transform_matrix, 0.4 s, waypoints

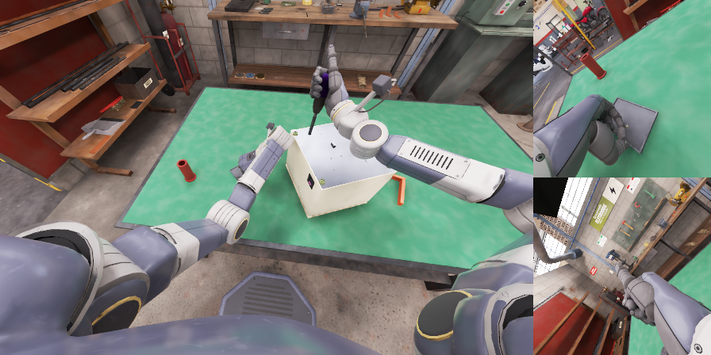R 599 -25 1157, 35 93 13, 93 -37 8, 0, tips 66 95 80, 21 37 71, 5 31 63, -11 29 61, -29 43 74. L 558 136 773, 9 1 -100, 15 -99 0, 0, tips 18 -40 106, 19 -53 108, 7 -43 69, -10 -41 62, -22 -40 56. Base. Camera 106 8 1378, 57 7 -82, 13 -99 0
right matrix: -0.118 0.928 0.354 0.599 -0.094 -0.366 0.926 -0.025 0.989 0.077 0.130 1.157; gripper: 0.000; thumb: 0.066 0.095 0.080; index: 0.021 0.037 0.071; middle: 0.005 0.031 0.063; ring: -0.011 0.029 0.061; little: -0.029 0.043 0.074
left matrix: 0.985 0.150 0.085 0.558 0.149 -0.989 0.012 0.136 0.086 0.001 -0.996 0.773; gripper: 0.000; thumb: 0.018 -0.040 0.106; index: 0.019 -0.053 0.108; middle: 0.007 -0.043 0.069; ring: -0.010 -0.041 0.062; little: -0.022 -0.040 0.056
base: 0.000 0.000 0.000

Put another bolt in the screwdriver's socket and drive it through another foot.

right matrix: -0.117 0.928 0.354 0.596 -0.089 -0.365 0.927 -0.017 0.989 0.077 0.125 1.155; thumb: 0.065 0.096 0.079; index: 0.021 0.037 0.068; middle: 0.005 0.034 0.059; ring: -0.011 0.031 0.059; little: -0.029 0.044 0.073
left matrix: 0.984 0.150 0.093 0.561 0.149 -0.989 0.014 0.138 0.094 0.000 -0.996 0.775; thumb: 0.018 -0.041 0.105; index: 0.019 -0.052 0.107; middle: 0.007 -0.043 0.070; ring: -0.010 -0.041 0.061; little: -0.021 -0.040 0.056
